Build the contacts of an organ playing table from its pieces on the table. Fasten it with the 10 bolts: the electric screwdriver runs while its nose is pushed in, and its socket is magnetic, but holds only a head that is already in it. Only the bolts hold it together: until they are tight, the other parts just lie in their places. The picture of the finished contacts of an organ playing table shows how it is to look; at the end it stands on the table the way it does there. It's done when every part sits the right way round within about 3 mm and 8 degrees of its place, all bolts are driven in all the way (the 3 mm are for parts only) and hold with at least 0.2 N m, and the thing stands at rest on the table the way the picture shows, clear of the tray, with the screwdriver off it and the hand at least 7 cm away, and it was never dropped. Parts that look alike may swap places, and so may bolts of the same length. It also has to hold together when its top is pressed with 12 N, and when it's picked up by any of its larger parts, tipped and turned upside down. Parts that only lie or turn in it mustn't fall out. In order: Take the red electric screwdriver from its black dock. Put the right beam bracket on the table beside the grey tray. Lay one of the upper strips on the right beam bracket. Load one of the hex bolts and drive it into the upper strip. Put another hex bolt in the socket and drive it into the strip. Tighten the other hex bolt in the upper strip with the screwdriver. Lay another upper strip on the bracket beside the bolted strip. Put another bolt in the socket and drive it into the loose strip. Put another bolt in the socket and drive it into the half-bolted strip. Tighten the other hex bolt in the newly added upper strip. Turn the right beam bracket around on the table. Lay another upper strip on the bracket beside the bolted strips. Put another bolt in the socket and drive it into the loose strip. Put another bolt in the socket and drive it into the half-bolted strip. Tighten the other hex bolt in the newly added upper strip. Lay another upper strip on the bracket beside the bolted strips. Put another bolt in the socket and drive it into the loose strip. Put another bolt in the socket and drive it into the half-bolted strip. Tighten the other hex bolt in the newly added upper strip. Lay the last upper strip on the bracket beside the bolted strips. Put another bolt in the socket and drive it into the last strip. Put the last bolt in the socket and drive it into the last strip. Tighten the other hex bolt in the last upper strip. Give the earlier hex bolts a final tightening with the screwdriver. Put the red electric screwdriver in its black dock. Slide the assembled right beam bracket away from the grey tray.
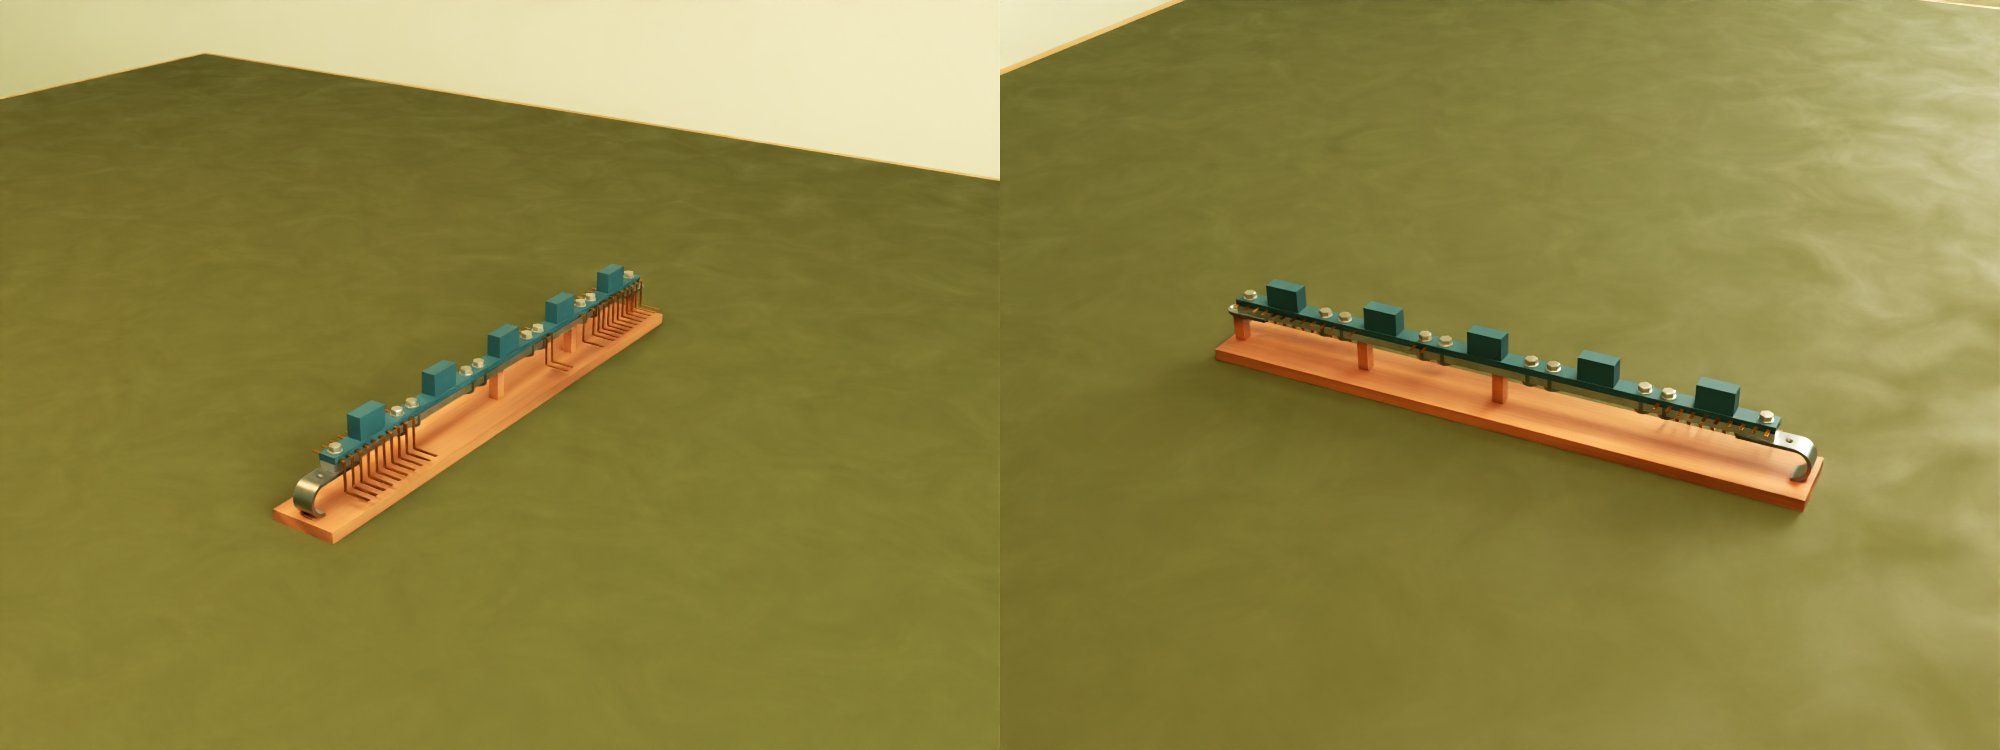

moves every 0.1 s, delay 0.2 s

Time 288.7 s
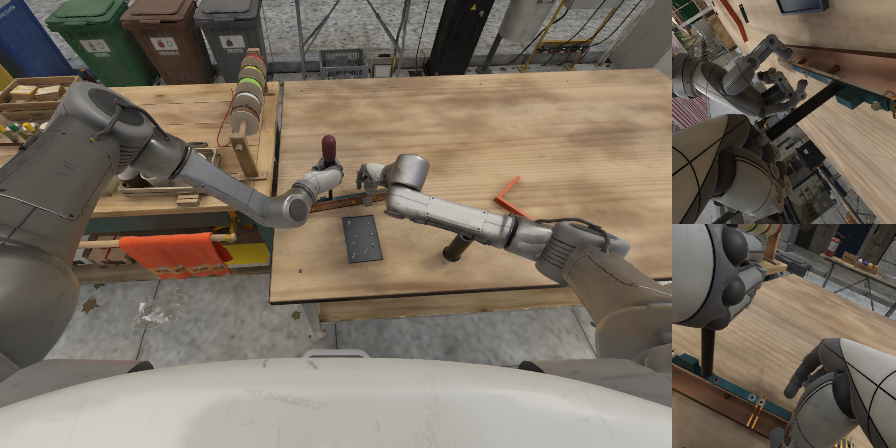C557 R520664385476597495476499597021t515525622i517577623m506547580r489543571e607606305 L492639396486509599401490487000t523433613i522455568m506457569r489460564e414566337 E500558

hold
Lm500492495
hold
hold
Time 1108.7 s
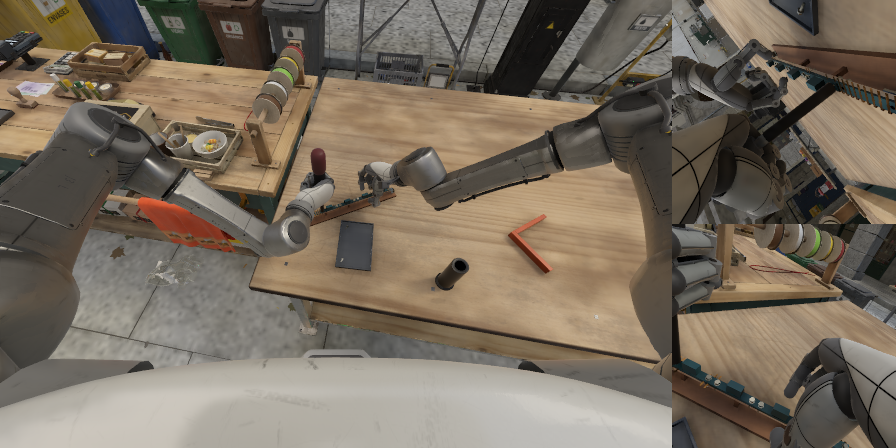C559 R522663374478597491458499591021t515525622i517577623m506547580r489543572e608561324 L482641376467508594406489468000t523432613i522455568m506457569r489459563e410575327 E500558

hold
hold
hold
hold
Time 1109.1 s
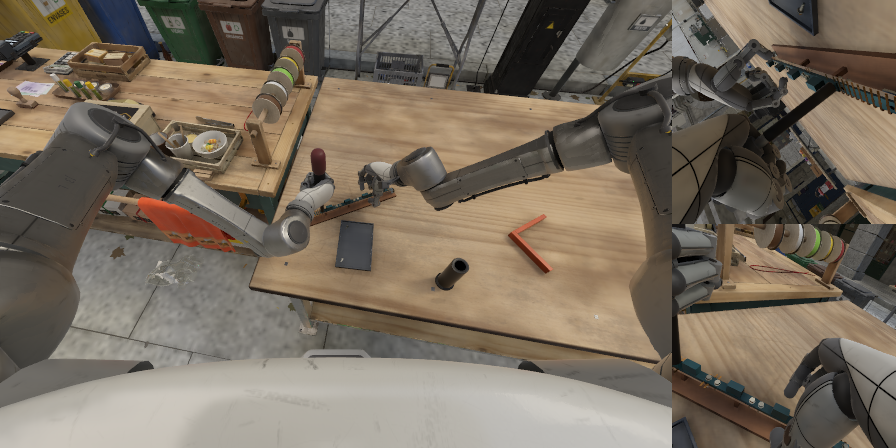C559 R522663374478597491458499591021t515525622i517577623m506547580r489543572e608561324 L482641376467508594406489468000t523432613i522455568m506457569r489459563e410575327 E500558

hold
hold
hold
hold
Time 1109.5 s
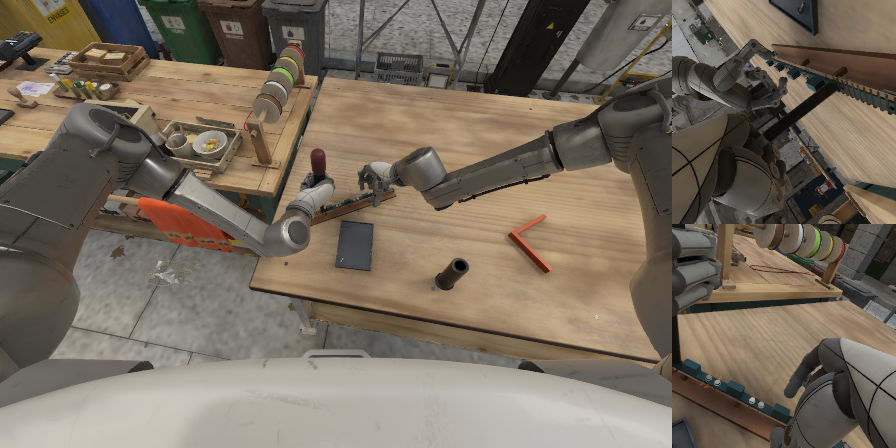C559 R522663374478597491458499591021t515525622i517577623m506547580r489543572e608561324 L482641376466508594406489467000t523432613i522455568m506457569r489460563e410575327 E500558

hold
Li499500499
hold
hold
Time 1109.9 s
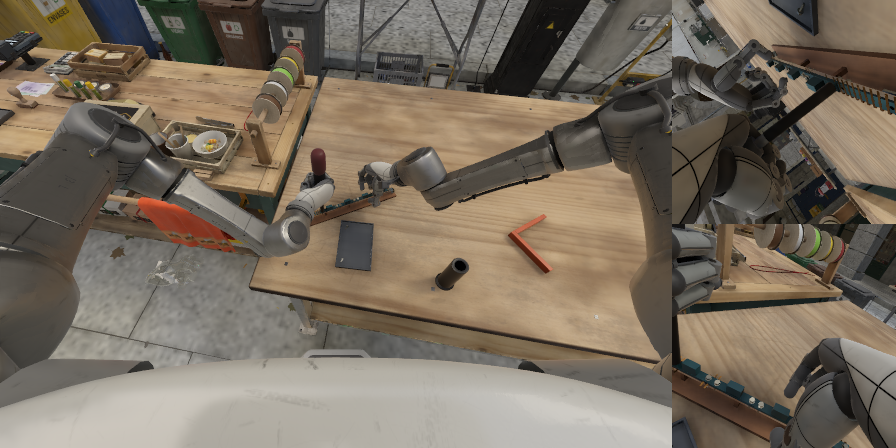C559 R522663374478597491458499591021t515525622i517577623m506547580r489543572e608561324 L482641376467508594406489468000t523432613i522455568m506457569r489460563e410575327 E500558

L500500499
L500499499r500497497
L499499498i500500499
L499499498
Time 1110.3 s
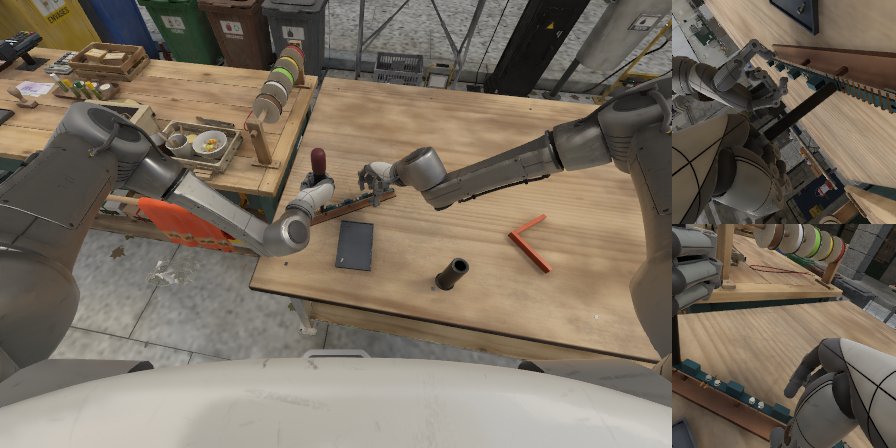C559 R522663374478597491458499591021t515525622i517577623m506547580r489543572e608561324 L482641376467508594406489468000t523432613i522455568m506457569r489460563e410575327 E500558

L500499498
hold
Lm501493496
L500500499r499497497
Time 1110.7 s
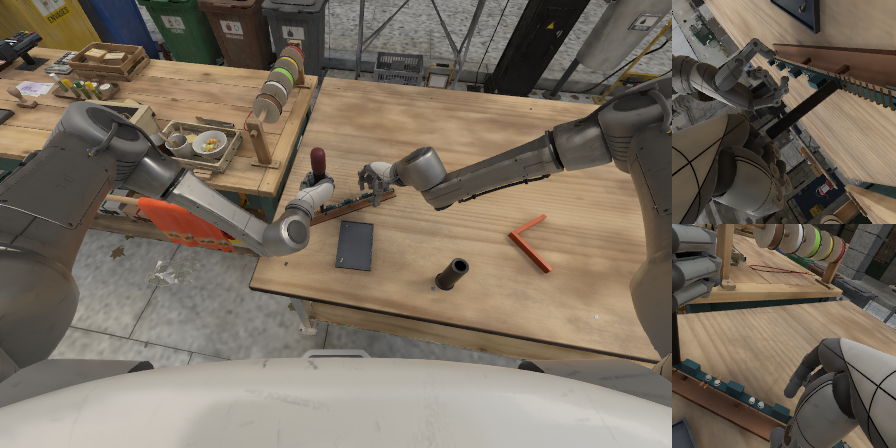C559 R522663374478597491458499591021t515525622i517577623m506547580r489543572e608561324 L482640376467507594406489468000t523432613i522455568m506457569r490459563e410575327 E500558

hold
Li500500499
hold
Lm500493496
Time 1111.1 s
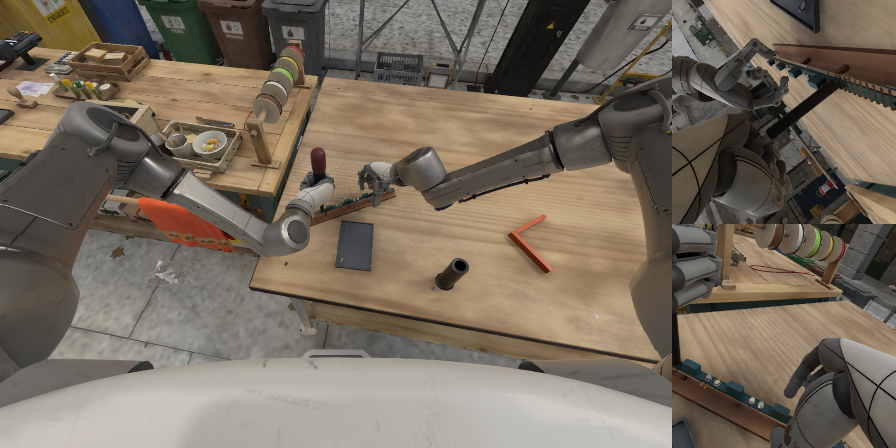C559 R522663374478597491458499591021t515525622i517577623m506547580r489543572e608561324 L482640376467507594406489468000t523432613i522455568m507457569r489459563e410575327 E500558

hold
Lm499493496
Lr500497497
hold
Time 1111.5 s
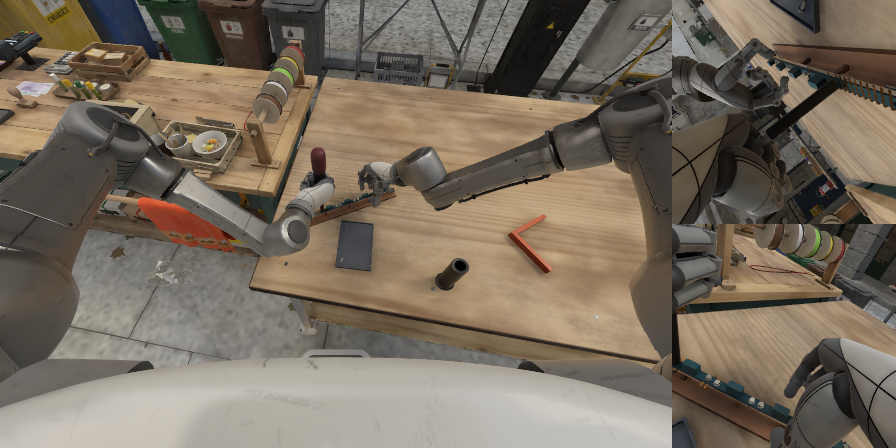C559 R522663374478597491458499591021t515525622i517577623m506547580r489543572e608561324 L482640376467507594406489468000t523432613i522455568m506457569r489459563e410575327 E500558

hold
hold
hold
hold
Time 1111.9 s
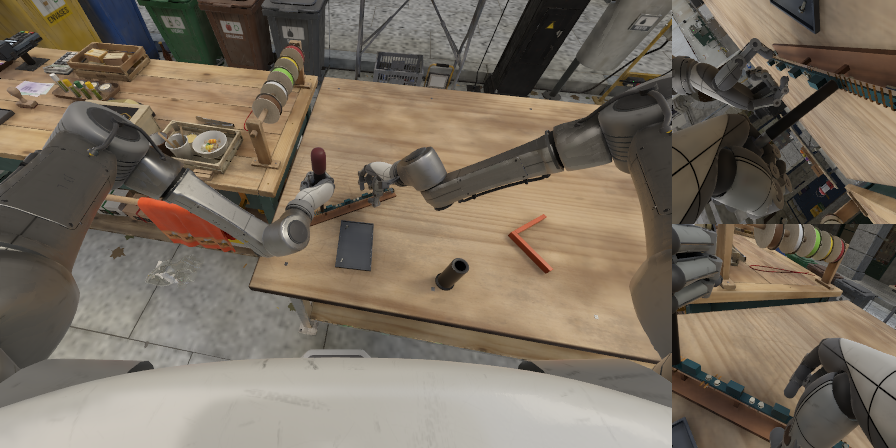C559 R522663374478597491458499591021t515525622i517577623m506547580r489543572e608561324 L482640376467507594406489468000t523432613i522455568m506457569r489459563e410575327 E500558

hold
hold
hold
hold
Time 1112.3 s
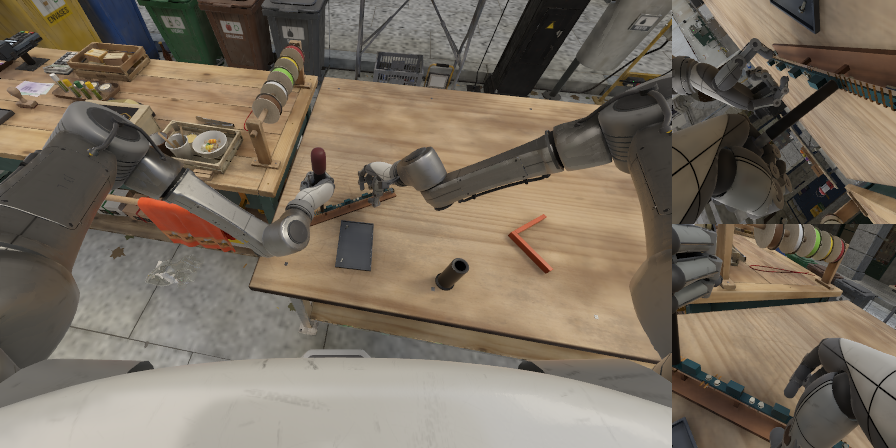C559 R522663374478597491458499591021t515525622i517577623m506547580r489543572e608561324 L482640376467507594406489468000t523432613i522455568m506457569r489459563e410575327 E500558

hold
hold
hold
hold
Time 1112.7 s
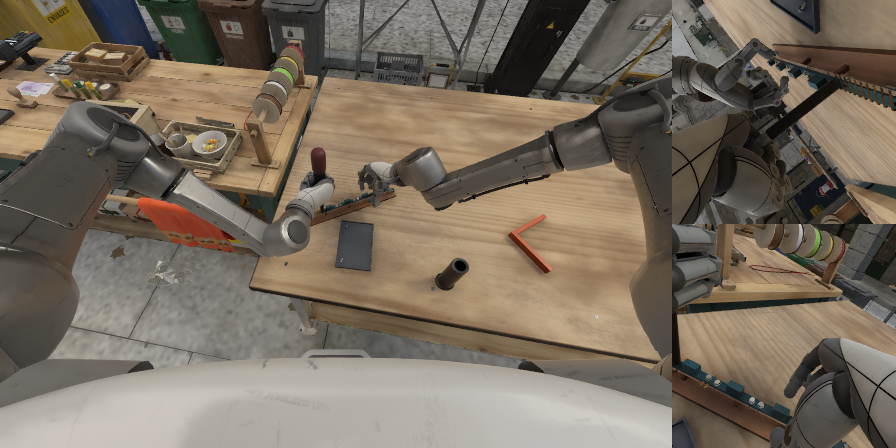C559 R522663374478597491458499591021t515525622i517577623m506547580r489543572e608561324 L482640376467507594406489468000t523432613i522455568m506457569r489459563e410575327 E500558

hold
hold
Lm501493495
hold
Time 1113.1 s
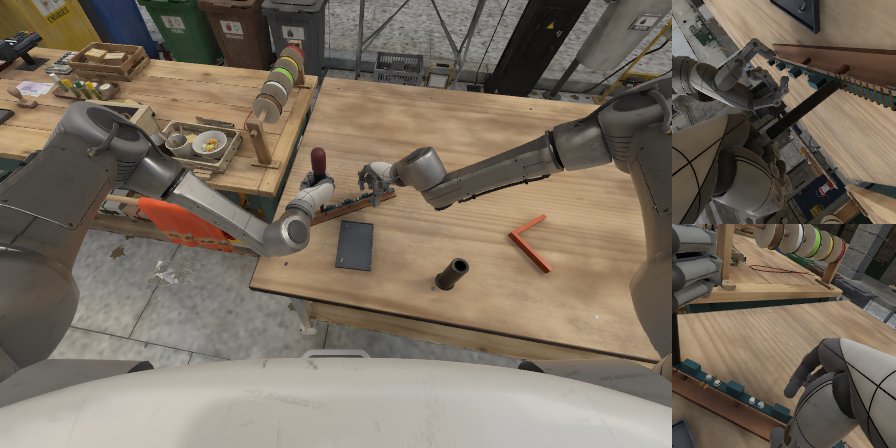C559 R522663374478597491458499591021t515525622i517577623m506547580r489543572e608561324 L482640376467507594406489468000t523432613i522455568m506457569r489459563e410575327 E500558

hold
hold
hold
Lm500493496
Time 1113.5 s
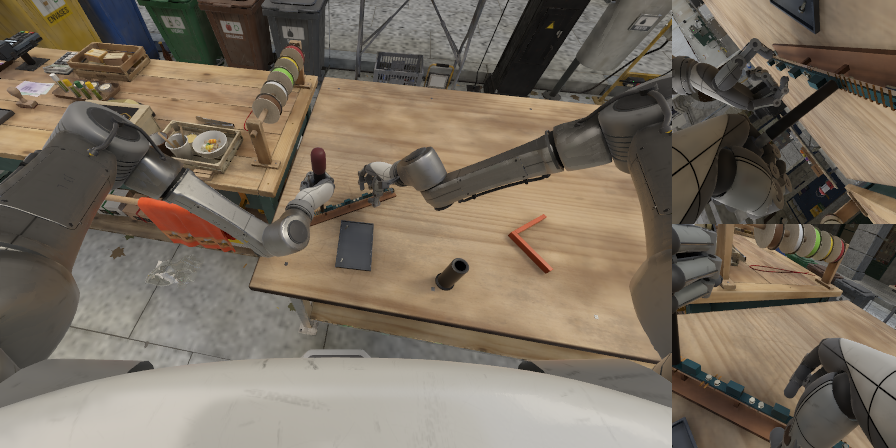C559 R522663374478597491458499591021t515525622i517577623m506547580r489543572e608561324 L482640376467507594406489468000t523432613i522455568m506457569r489459563e410575327 E500558

hold
hold
Lm499493496
hold
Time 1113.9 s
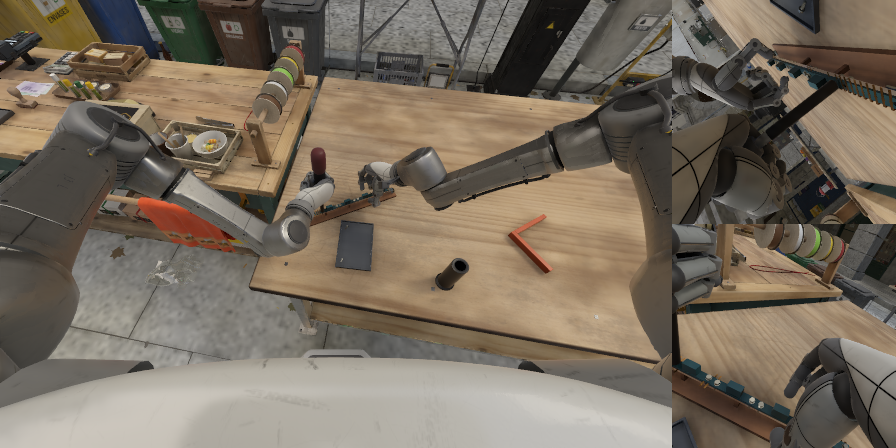C559 R522663374478597491458499591021t515525622i517577623m506547580r489543572e608561324 L482640376467507594406489468000t523432613i522455568m506457569r489459563e410575327 E500558

hold
hold
hold
hold
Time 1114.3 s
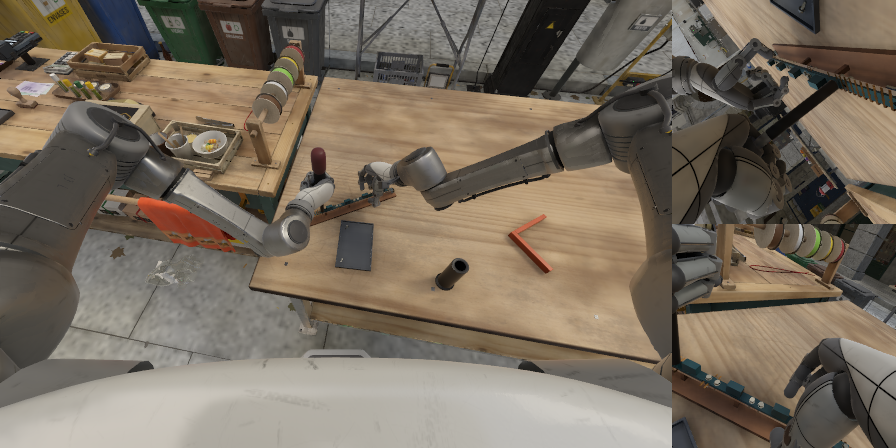C559 R522663374478597491458499591021t515525622i517577623m506547580r489543572e608561324 L482640376467507594406489468000t523432613i522455568m506457569r489459563e410575327 E500558

hold
hold
hold
hold
